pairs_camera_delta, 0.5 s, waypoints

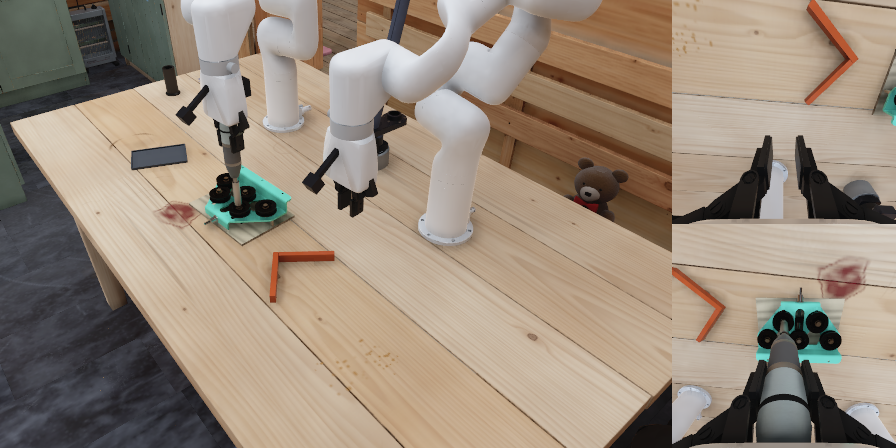R -224 -183 1185, 2 80 59, -70 -41 58, 36. L 28 -46 1063, 0 78 62, -69 -45 57, 24. Camera 810, 0 -79 -62

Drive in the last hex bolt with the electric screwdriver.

R: position x=-67 y=-50 z=+45 rotation rx=-5.7 ry=+3.9 rz=-5.1 grip=-36 | L: position x=+0 y=+0 z=+0
